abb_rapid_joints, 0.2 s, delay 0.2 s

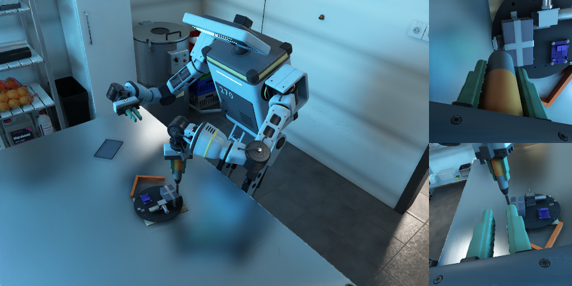R joints 55 26 -8 86 107 -89 116, 529 -176 256, 0 98 -19, 100 0 0, 16. L joints 88 27 -65 93 67 -104 -62, 527 139 167, 4 1 -100, 86 -50 3, 34. Torso joints 445. Base. Camera 1127 1029 1113, -53 -60 -60, -77 64 5
T_ROB_R: MoveAbsJ [55.3,26.3,-8.4,85.6,106.9,-89.2,116.1], vmax, fine, tool0;
T_ROB_R: g_MoveTo 15.7;
T_ROB_L: MoveAbsJ [88.2,27.1,-64.5,93.3,66.5,-103.5,-62.0], vmax, fine, tool0;
T_ROB_L: g_MoveTo 33.8;
Set_torso [445.4];
Set_base [0.0,0.0,0.0];

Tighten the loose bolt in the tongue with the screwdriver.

T_ROB_R: MoveAbsJ [55.4,26.2,-8.4,85.4,106.9,-89.3,116.1], vmax, fine, tool0;
T_ROB_L: MoveAbsJ [84.7,25.9,-60.6,93.3,63.0,-105.2,-63.5], vmax, fine, tool0;
T_ROB_L: g_MoveTo 0.0;
Set_base [0.1,0.0,0.0];
